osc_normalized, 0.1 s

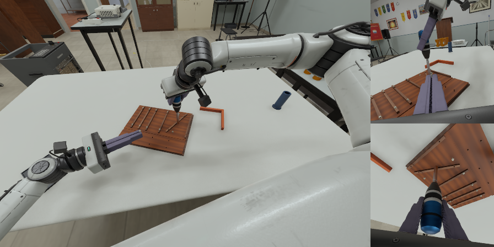R 535 -125 162, 54 8 -84, -15 99 0, 37. L 457 49 104, 26 -96 -12, -97 -26 1, 2. Base. Head -20 50. Camera 143 -26 492, 60 -22 -77, -34 -94 0

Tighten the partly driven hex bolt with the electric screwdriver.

[-0.002, -0.001, 0.025, 0.000, 0.000, 0.000, 0.57, 0.000, 0.000, 0.000, 0.000, 0.000, 0.000, 1.00, 0.000, 0.000, 0.000, 0.000, 0.000]
